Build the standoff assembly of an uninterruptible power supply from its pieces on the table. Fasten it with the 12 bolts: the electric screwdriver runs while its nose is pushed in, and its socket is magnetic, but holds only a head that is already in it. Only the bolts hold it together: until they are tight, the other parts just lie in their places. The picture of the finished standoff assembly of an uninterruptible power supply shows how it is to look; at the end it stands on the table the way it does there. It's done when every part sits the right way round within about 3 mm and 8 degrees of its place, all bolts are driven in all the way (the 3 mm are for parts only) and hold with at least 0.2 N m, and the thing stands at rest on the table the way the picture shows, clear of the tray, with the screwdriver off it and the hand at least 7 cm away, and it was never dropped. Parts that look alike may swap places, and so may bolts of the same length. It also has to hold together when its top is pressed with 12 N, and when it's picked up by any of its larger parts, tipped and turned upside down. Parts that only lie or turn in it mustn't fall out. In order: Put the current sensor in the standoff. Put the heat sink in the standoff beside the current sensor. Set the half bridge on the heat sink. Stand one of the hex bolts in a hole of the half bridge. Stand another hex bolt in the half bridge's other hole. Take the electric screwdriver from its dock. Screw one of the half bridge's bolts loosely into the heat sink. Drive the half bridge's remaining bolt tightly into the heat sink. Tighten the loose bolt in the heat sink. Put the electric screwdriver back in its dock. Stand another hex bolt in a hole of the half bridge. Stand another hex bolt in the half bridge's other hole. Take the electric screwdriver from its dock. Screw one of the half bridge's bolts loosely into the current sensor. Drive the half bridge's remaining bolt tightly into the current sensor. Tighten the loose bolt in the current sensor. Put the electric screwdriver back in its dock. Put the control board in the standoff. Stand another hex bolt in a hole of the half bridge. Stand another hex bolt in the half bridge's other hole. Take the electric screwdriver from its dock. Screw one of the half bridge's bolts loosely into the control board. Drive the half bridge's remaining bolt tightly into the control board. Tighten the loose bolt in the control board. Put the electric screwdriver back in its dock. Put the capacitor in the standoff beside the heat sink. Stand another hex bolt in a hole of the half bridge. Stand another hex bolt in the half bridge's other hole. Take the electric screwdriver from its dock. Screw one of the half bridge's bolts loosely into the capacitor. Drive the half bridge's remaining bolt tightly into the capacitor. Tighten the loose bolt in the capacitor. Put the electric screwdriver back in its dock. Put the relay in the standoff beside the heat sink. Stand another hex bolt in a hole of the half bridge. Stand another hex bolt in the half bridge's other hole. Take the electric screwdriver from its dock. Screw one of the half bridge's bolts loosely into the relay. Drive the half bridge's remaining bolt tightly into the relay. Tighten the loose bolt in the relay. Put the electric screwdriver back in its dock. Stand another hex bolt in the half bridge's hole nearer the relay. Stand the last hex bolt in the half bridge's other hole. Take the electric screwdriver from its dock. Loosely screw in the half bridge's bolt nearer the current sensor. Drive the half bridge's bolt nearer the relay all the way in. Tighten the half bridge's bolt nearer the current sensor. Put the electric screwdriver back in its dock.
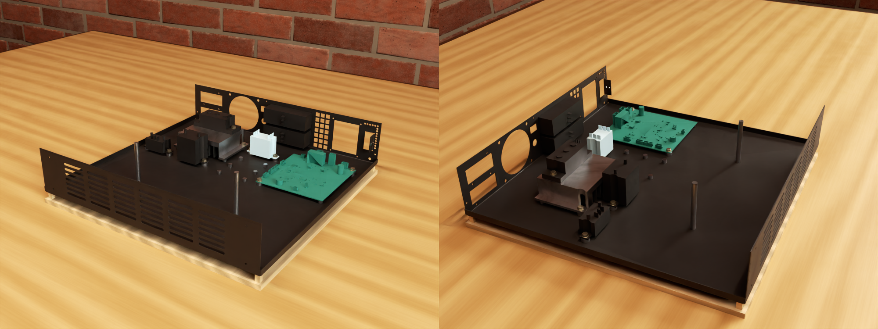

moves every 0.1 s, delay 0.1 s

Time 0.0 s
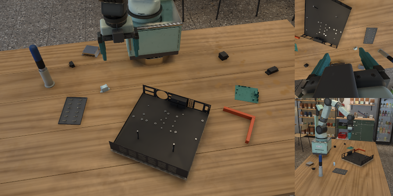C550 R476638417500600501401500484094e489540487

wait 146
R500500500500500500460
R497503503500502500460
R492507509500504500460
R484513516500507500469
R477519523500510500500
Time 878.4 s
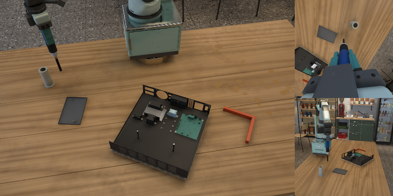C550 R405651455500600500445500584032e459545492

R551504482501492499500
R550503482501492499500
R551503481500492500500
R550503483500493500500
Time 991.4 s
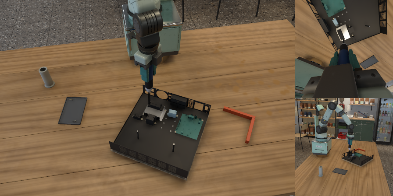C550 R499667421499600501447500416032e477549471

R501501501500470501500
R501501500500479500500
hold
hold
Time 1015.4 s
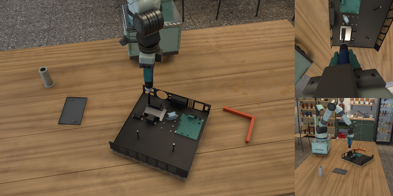C550 R499667421499600500485500401032e473550471

R499501501500496500500
R497501502500488500500
R498501502500484500500
R501501503501483501500
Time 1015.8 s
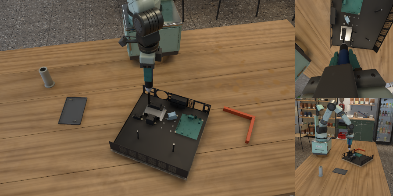C550 R499667421499600500494500400032e472550472

R502501502501483501500
R503501500501483500500
R503501499501483500500
R502501497500483499500
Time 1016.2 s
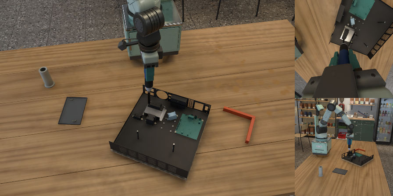C550 R499667422498600500521500402032e470551471

R500501497500483499500
R498501497499482499500
R497501498499482499500
R497501499499483500500
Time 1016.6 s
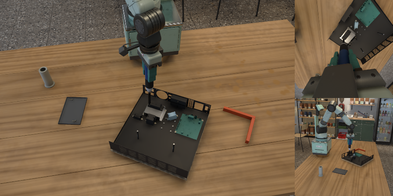C550 R499667421499600500546501411032e467553470

R497501501499483500500
R498501502500482500500
R500501502500483501500
R502501501500483501500
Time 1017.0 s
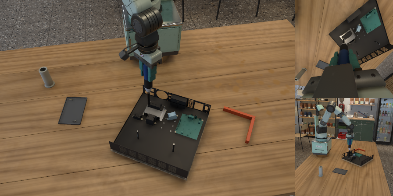C550 R498667421500600499569500427032e463554471

R502501500501487500500
hold
hold
R500501501500500500500
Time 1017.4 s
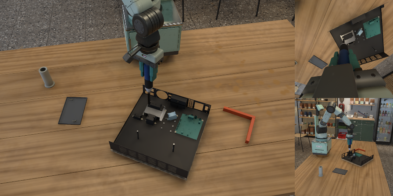C550 R499667421499600499580501441032e462555470

hold
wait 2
R500499500
R500497500
R501495500
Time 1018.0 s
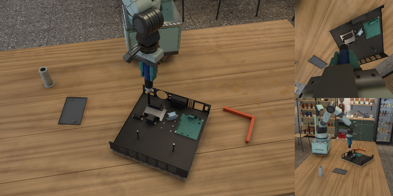C550 R499667421499600499581500441032e462555470

R500493500
R498493501
R497493501500501500500
R498495501500512500500
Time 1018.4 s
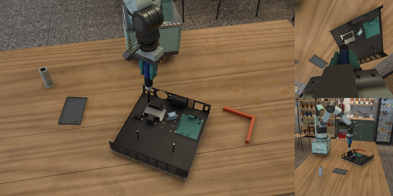C550 R499665421499600499580500441032e462554472

R499497500500526500500e507495503
R499499500500533500500
R500499500500535500500
R500499500500535500500
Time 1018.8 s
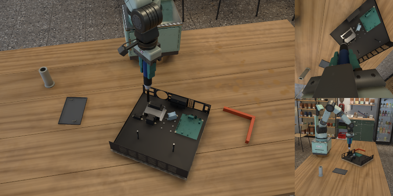C550 R498664422499600500563500422032e465552473

R499498500500534500500
R499498500500534500500
R499498500500534500500
R499498500500534501500
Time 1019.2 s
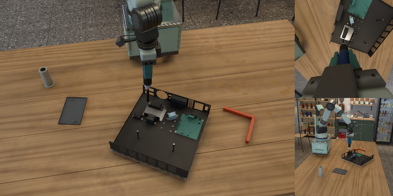C550 R498664422499600500507500400032e471549474

R500499500500534501500
R500499500500534500500
R500499500500535500500
R500499500500535500500
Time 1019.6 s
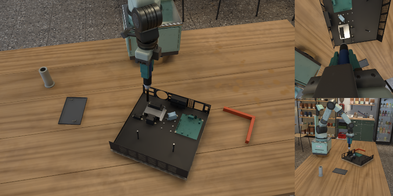C550 R498664422498600501463500407032e476547475

R499498500500535500500
R499498500500534500500
R500499500500534500500
R500499500500534500500
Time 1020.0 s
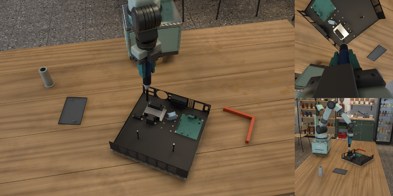C550 R497664422499600501417500445032e481546475

R499499500500534500500e505499501
R499499500500534500500
R499499500500535500500
R500498500500535500500
